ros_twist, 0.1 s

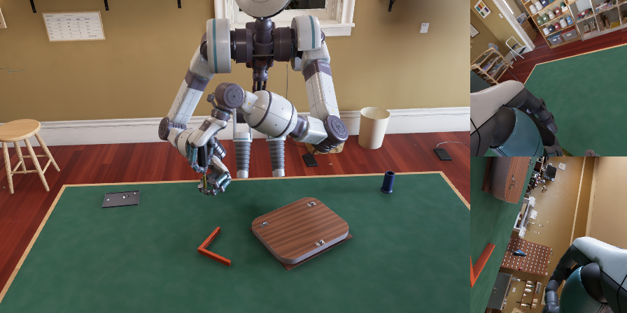R 663 -249 931, 82 -55 -18, 58 77 26, 0, tips 24 51 132, 28 64 135, 9 55 83. L 659 -247 1055, 2 1 -100, -67 74 0, 20, tips 27 -39 153, 35 -79 154, 8 -80 155. Base. Camera 1793 -144 1795, -85 0 -53, 2 100 -3

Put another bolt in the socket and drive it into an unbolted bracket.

right_twist: {linear: {x: 0.000, y: 0.000, z: 0.000}, angular: {x: 0.00, y: 0.00, z: 0.00}}
right_gripper: {position: 0.000}
right_thumb: {thumb_x: 0.000, thumb_y: 0.000, thumb_z: 0.000}
right_index: {index_x: 0.000, index_y: 0.000, index_z: 0.000}
right_middle: {middle_x: 0.000, middle_y: 0.000, middle_z: -0.013}
left_twist: {linear: {x: 0.004, y: 0.004, z: 0.017}, angular: {x: 0.00, y: 0.00, z: 0.00}}
left_gripper: {position: 0.005}
left_thumb: {thumb_x: 0.000, thumb_y: 0.000, thumb_z: 0.000}
left_index: {index_x: 0.000, index_y: 0.000, index_z: 0.000}
left_middle: {middle_x: 0.000, middle_y: 0.000, middle_z: 0.000}
cmd_vel: {linear: {x: 0.000, y: 0.000}, angular: {z: 0.00}}
